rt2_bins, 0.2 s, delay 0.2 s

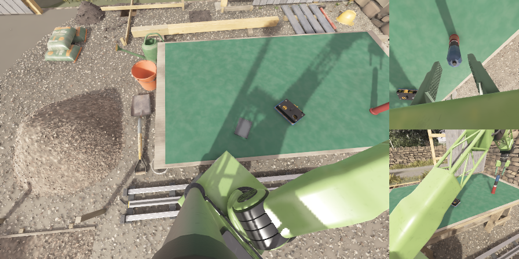R 1056 -252 241, 2 0 -100, 21 -98 0, 54. Base. Camera -21 235 713, 25 26 -93, 72 -69 0

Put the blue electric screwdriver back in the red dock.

0 127 128 133 128 128 128 121 128 128 128
